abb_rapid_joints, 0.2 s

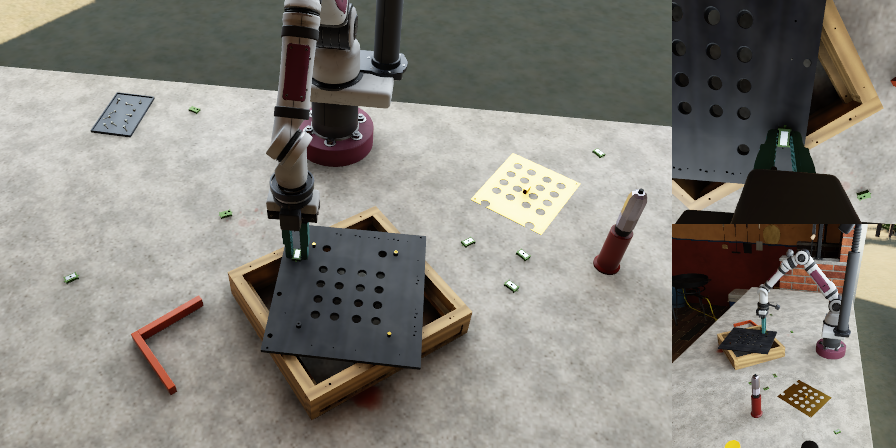R joints 1 35 105 -13 47 -15, 399 -7 83, -1 1 -100, 2 -100 -1, 15. Camera 1135 169 966, -67 -10 -73, -15 99 0
MoveAbsJ [1.0,34.8,104.7,-12.5,47.4,-15.2], vmax, fine, tool0;
g_MoveTo 15.1;

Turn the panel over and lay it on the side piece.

MoveAbsJ [1.6,33.9,106.5,-12.0,46.4,-15.8], vmax, fine, tool0;
g_MoveTo 0.0;
